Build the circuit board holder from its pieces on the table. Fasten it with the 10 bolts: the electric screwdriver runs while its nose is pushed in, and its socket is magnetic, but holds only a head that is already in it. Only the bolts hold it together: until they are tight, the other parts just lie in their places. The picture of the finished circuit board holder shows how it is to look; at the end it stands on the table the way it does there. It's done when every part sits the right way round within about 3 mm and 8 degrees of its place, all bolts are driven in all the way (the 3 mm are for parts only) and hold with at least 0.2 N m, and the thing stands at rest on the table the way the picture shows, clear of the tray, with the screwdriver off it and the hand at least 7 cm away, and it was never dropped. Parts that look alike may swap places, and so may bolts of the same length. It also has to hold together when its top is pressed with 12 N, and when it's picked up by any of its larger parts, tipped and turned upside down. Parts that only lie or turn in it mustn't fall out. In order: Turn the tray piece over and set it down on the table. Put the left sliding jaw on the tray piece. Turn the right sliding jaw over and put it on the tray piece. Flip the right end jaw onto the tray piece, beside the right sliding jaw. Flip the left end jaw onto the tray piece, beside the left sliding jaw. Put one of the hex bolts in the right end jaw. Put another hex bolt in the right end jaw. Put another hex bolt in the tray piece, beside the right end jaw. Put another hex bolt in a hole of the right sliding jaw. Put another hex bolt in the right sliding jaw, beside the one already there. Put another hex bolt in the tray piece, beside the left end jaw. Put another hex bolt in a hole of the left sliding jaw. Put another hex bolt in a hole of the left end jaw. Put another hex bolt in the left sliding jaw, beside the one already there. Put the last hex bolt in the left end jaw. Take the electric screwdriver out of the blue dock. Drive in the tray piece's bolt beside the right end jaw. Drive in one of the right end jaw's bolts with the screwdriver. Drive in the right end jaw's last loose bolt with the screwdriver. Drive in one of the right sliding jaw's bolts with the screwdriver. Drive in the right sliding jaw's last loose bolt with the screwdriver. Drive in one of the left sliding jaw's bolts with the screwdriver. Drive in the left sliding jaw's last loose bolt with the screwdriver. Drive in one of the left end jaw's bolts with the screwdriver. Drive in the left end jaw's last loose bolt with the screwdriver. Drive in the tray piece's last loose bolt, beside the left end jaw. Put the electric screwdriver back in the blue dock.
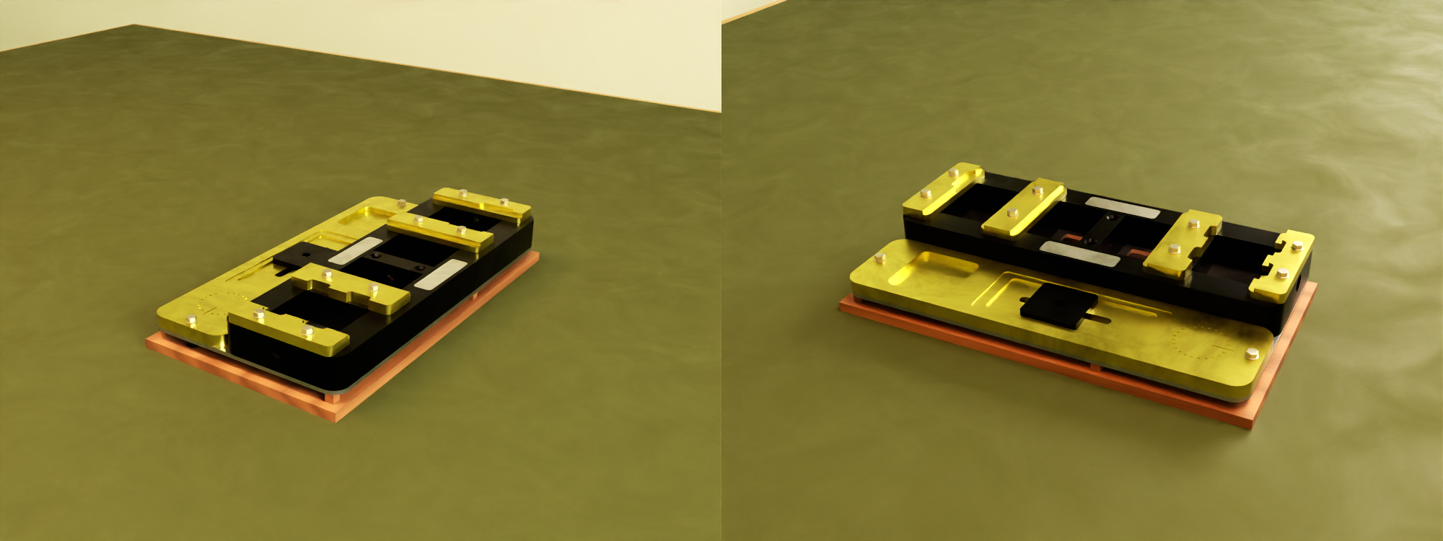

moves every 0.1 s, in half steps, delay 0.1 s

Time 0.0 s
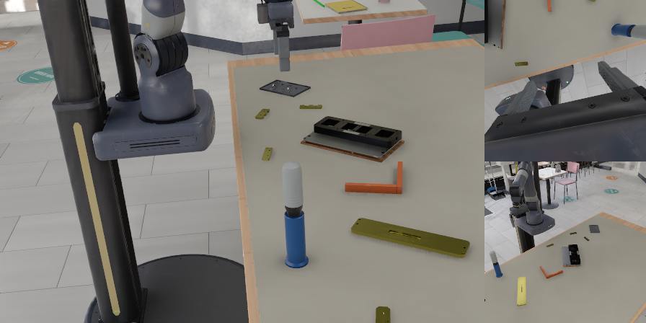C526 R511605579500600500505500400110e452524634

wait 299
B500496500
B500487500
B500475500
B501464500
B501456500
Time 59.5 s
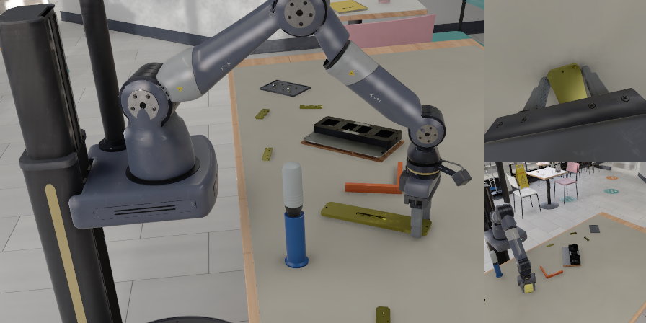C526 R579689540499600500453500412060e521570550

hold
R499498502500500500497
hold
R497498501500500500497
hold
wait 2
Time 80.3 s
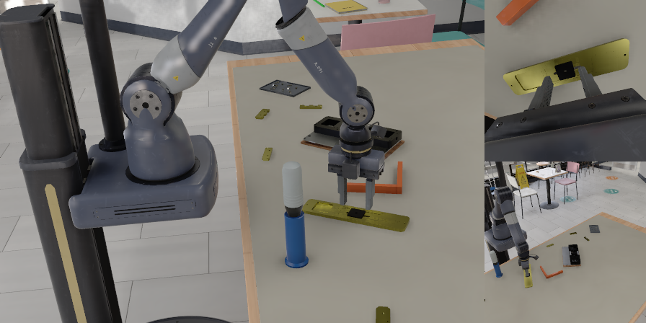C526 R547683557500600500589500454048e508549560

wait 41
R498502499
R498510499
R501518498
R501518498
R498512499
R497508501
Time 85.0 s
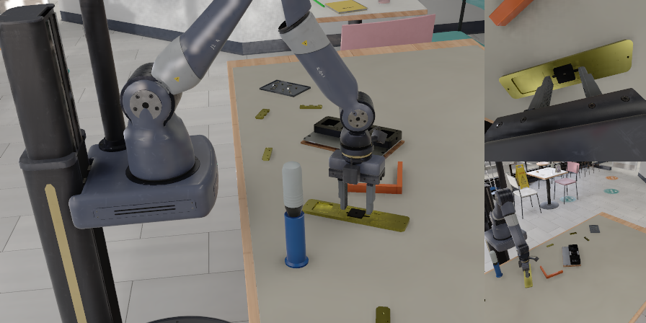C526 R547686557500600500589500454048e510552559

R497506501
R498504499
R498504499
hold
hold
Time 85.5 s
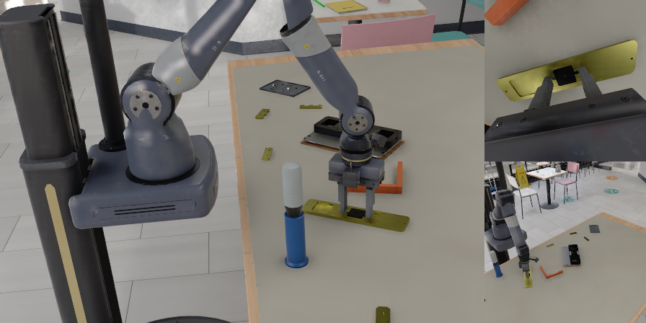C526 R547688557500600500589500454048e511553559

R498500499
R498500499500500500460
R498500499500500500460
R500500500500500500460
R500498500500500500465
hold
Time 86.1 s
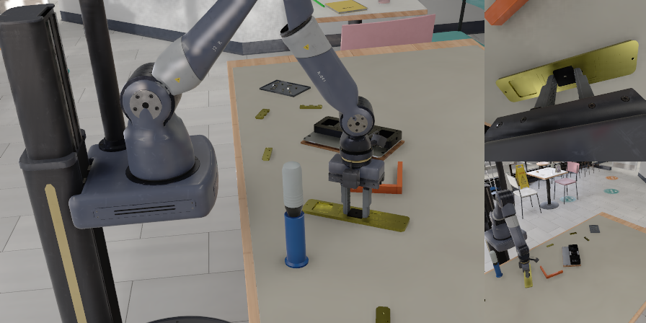C526 R547688557500600500589500454033e511553559

hold
hold
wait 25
R498494499
R498486499
R499474506
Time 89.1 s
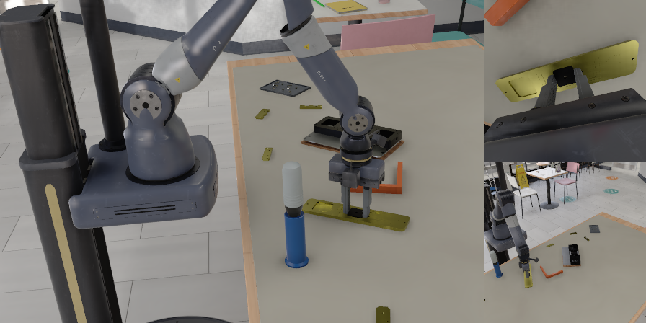C526 R547687557500600500589500454033e510552559

R499460520500502500500
R500452543
R503454569500504500500
R504462588500506500500
R506470598500506500500
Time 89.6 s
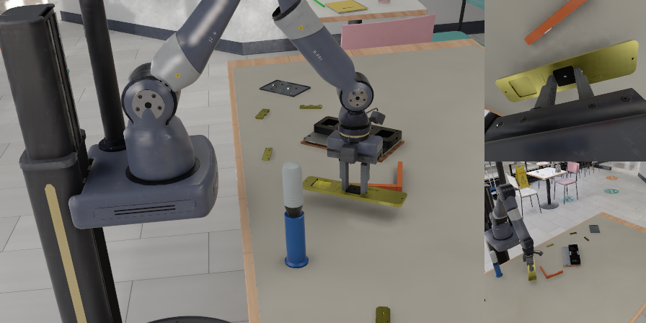C526 R548677571500600500587500451033e504546568

R506476602500506500500
R505480599
R505484599503504499500
R505488599503506499500
R505490599500506500500
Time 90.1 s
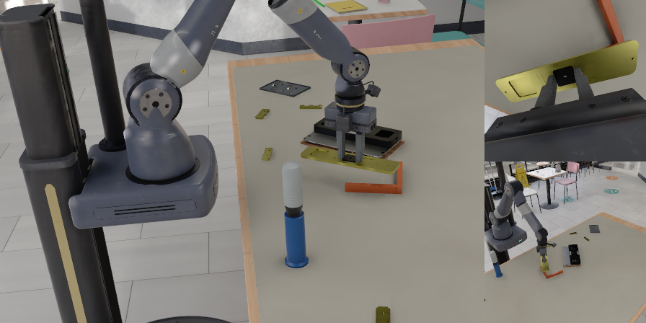C526 R550672599500600500585500447033e501546583

R507492600500506500500
R507494600502506501500
R508496598502506501500
R505502599501506498500
R505506599501504498500
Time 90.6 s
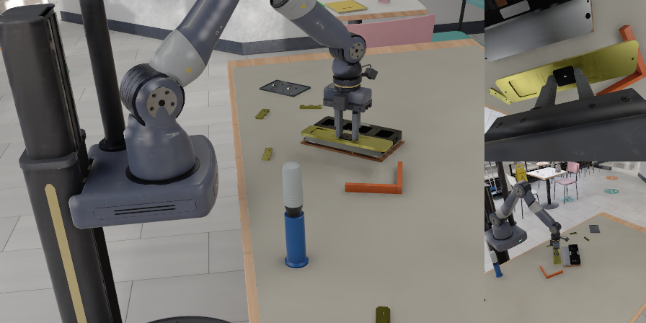C526 R552672627500600499581500442033e501551598

R503514585502504501500
R503526560502504501500
R501532532
R498528512
R497522501
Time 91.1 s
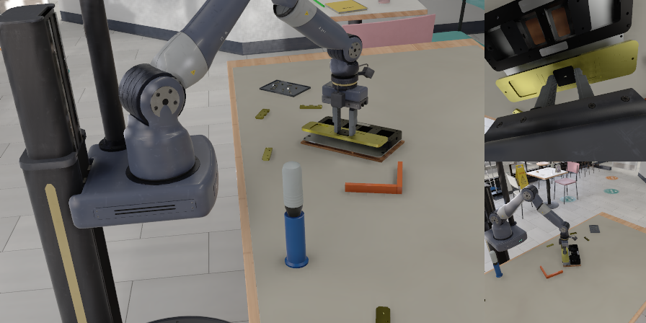C526 R552679642499600500580500440033e503560607

R499518497
R499512497
R499504497
hold
hold
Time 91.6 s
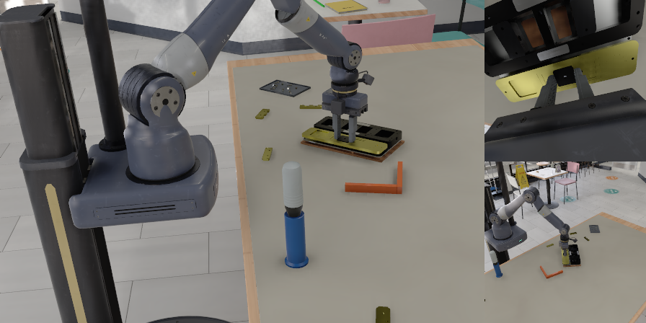C526 R552682642499600500580500440033e504562608

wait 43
R500498500
R501502503
R503504504
R504502506
R503502504
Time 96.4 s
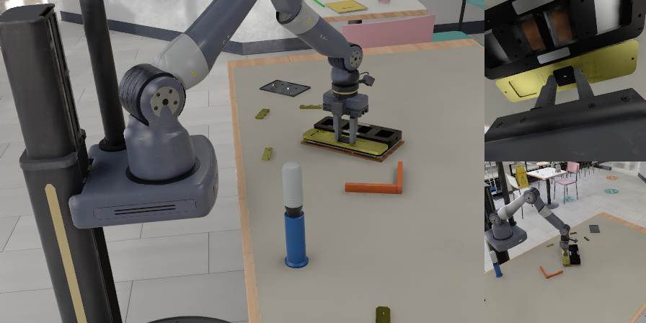C526 R553683643499600500580500440033e505564609

R500502500
R498502499
hold
hold
R499498497
R499500497
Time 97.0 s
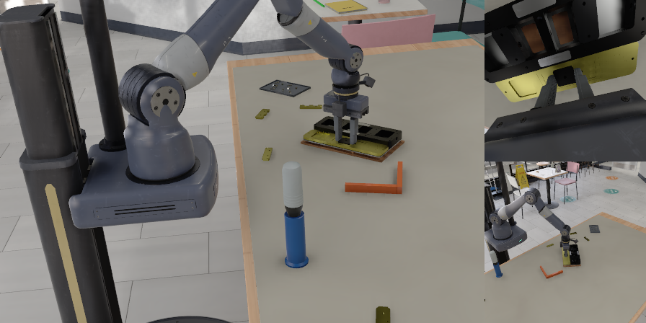C526 R553684643499600500580500440033e506564609

hold
hold
R498498499
R498500499
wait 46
R497500496500500500514
R497500496500500500509
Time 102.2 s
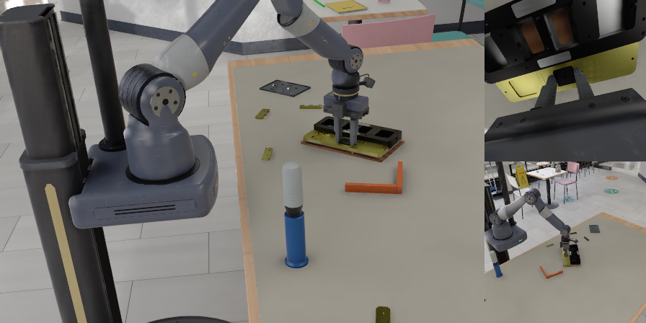C526 R553685643500600500580500440033e506565609

hold
hold
hold
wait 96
R498494499
R498484499500500500540
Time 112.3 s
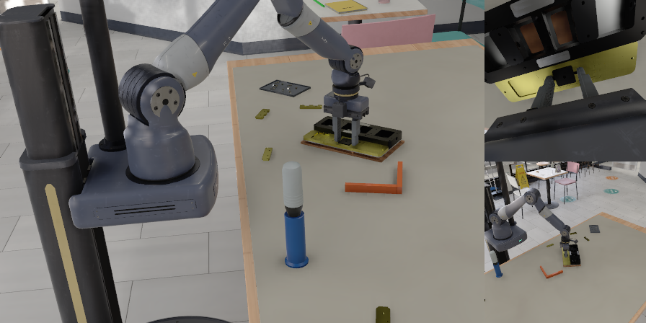C526 R553685643499600500580500440042e506564609

R503470486501502498540
R510462467500506500540
R520464439500512500533
R527472413500516500500
R530482398500518500500
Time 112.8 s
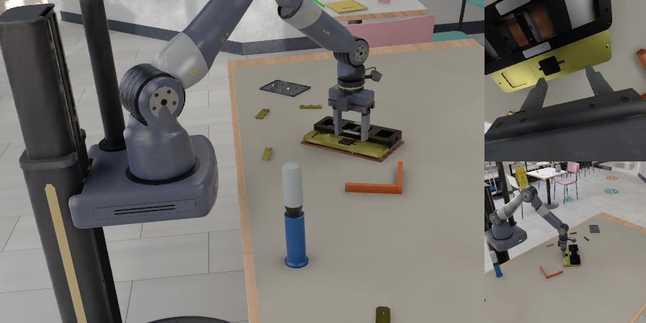C526 R558676631500600500575500433078e506558601

R525488398500518500500
R522490396500518500500
R518490395498518499500
R516490396498520499500
R512494394500520500500
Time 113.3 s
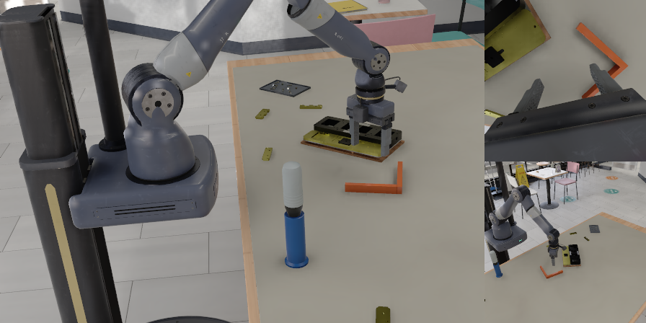C526 R564674603500600500562500421084e509553585

R511494391500520500500
R508494392498518499500
R505494395498518499500
R502496395500520500500
R501496393500520500500
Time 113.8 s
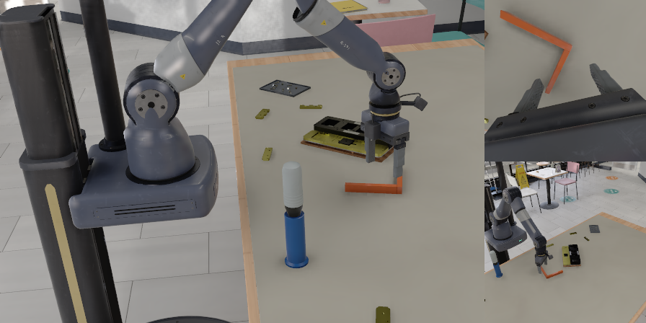C526 R567673573500600500546500411084e510551569

R499496394500520500500
R495498392498520499500
R494500393498520499500
R492500397500518500500
R489500395500518500500
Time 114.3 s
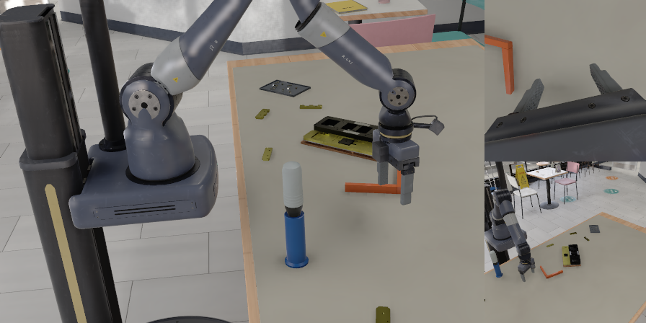C526 R566673544500600501528501404084e509552553

R484500395497520501500
R482502396497520501500
R482504396500520500500
R479504397500520500500
R476504398498518499500
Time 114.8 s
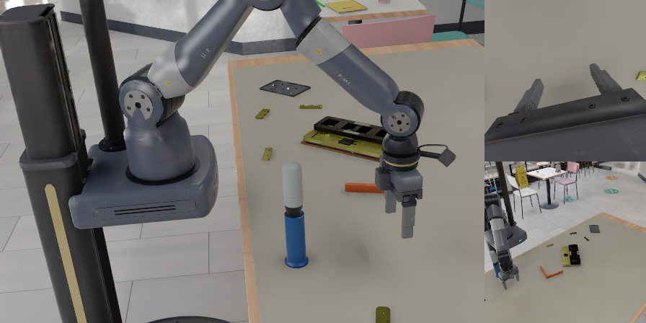C526 R562674515500600501510501400084e507555537

R473506399498518499500
R471506399500520500500
R469506399500520500500
R464510400498518499500
R462512404497518501500
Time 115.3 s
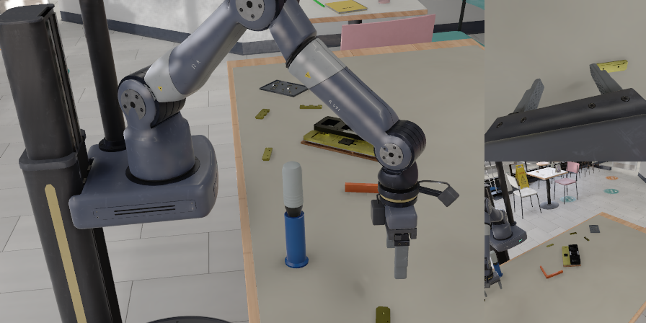C526 R554676487500600500492500400084e503560522

R463516414499516502500
R465518424500514500500
R473522448498510499500
R482522470498506499500
R492520489
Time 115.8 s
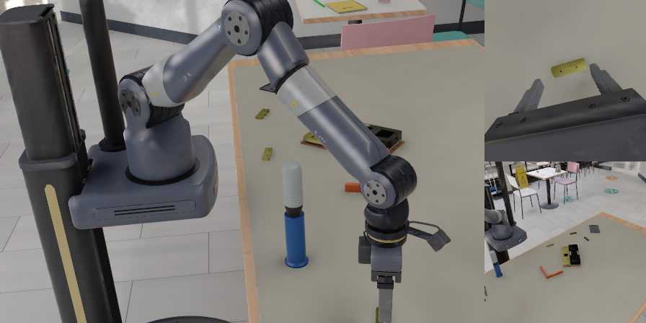C526 R546682469500600500481500402084e500566512

R496516498
hold
R500500500
hold
hold
hold
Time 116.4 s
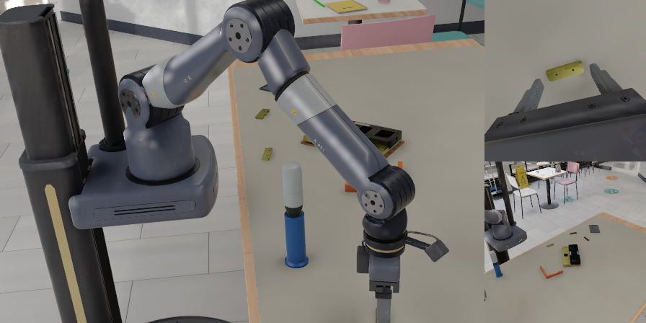C526 R546684469500600500480500402084e500568511

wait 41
R499500502
R498510504
R496520503
R496518503
R499512502
R500508500
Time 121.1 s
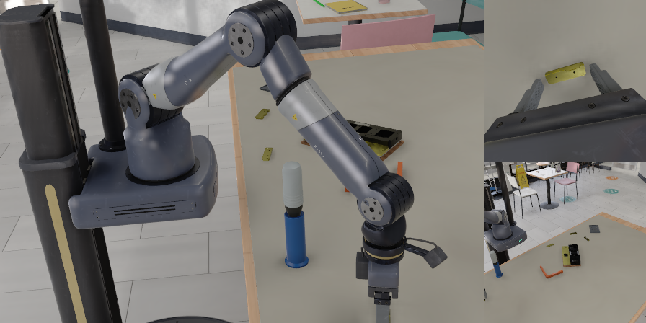C526 R546688469500600500480500402084e501570510

R500506500
R497504501
R499504502
hold
R499500502
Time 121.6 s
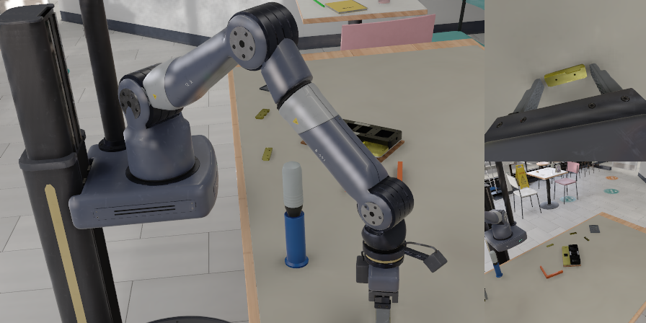C526 R546689469500600500480500402084e502571510

R497500501
R497500501500500500460
R497498501500500500460
R499498502500500500460
R499498502500500500460
R499498502500500500490
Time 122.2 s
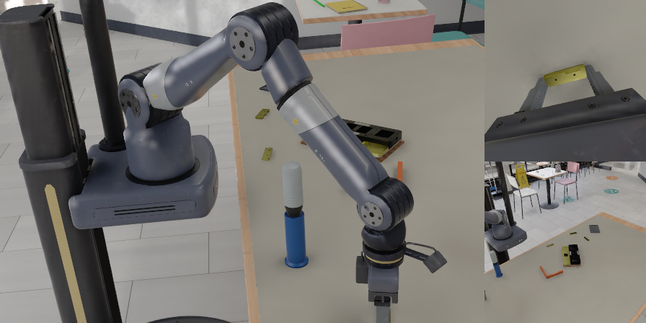C526 R546690469500600500480500402069e502571510

R500498500500500500490
R500498500500500500490
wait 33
R497496501
R497488501
R503476508500498500500
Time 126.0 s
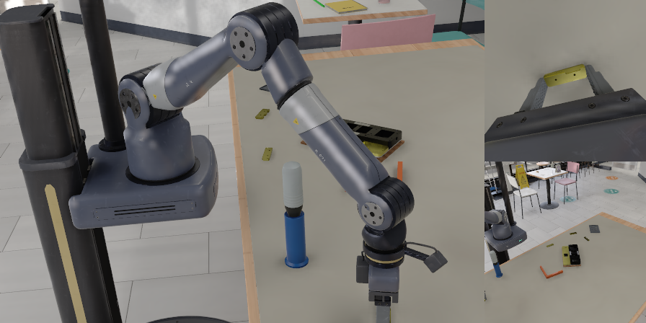C526 R546689469500600500480500402069e501570510

R512468529500490500500
R523466552500480500500
R529470578500470500500
R534474592500464500500
R533478598500460500500
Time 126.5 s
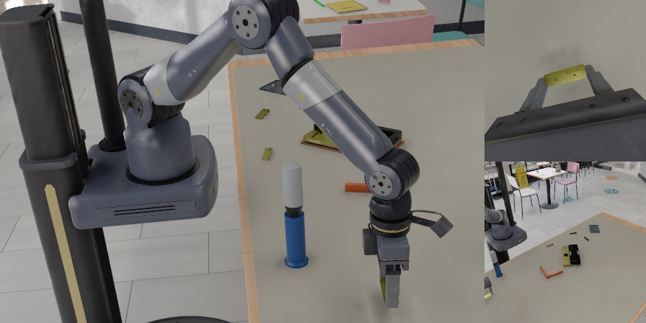C526 R552681485500600500502500400069e504562520

R529482601500460500500
R527484601501460498500
R527486601503460499500
R523488604502460501500
R519488602500460500500
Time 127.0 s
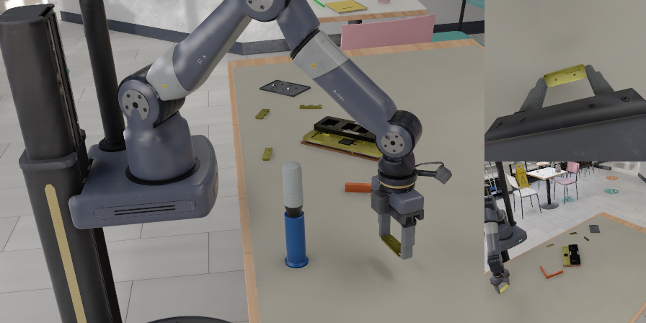C526 R560677513499600500539500408069e507556536

R518488606500458500500
R517490603500458500500
R515492602502460501500
R514490604503460499500
R512490603501460498500
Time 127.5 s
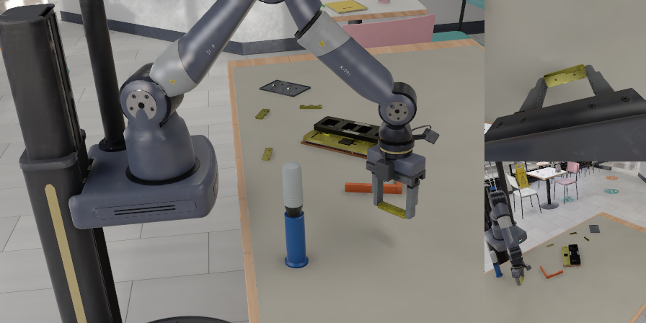C526 R564674542499600500572500430069e509552552

R510490607500458500500
R507492605500458500500
R505492604503460499500
R503492607502460501500
R501492604500460500500
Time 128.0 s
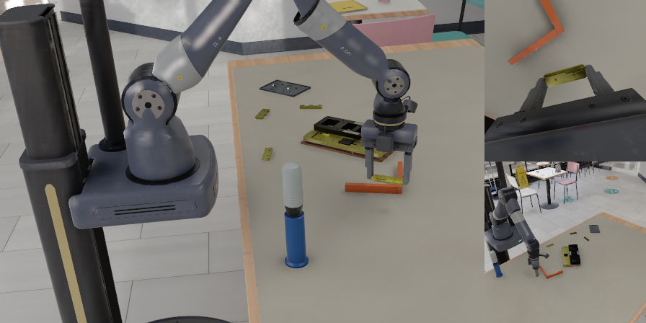C526 R566672571499600499593500464069e509551568

R498496605500458500500
R497496602503458499500
R497496602503458499500
R494496603500460500500
R490496603500460500500
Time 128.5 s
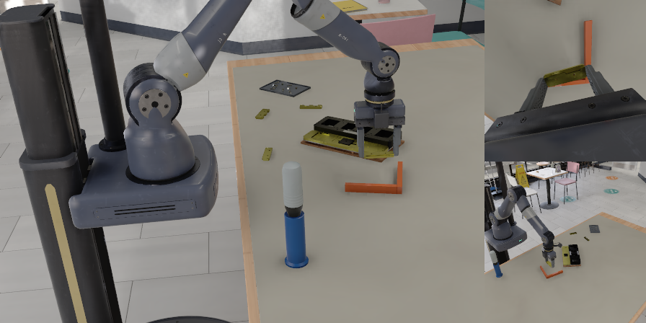C526 R566672600500600499600500503069e508553584

R490494603502458501500
R489494605502458501500
R485498603500460500500
R482500601501460498500
R479500602503460499500
